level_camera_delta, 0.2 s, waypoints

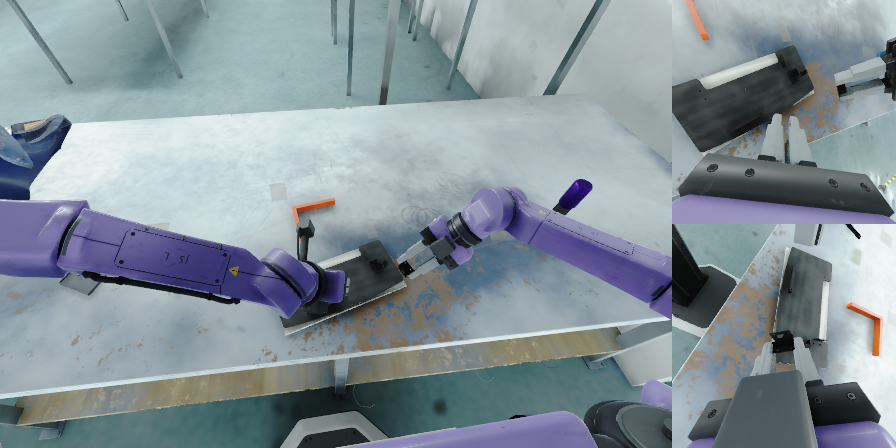R 159 559 328, -63 77 -10, -60 -39 70, 29. L 8 529 268, 39 82 41, 91 -30 -28, 10. Base. Camera 676, 0 78 62, 100 0 0

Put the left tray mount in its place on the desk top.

R435491501499496517471 L507481497508463475501 B500500500
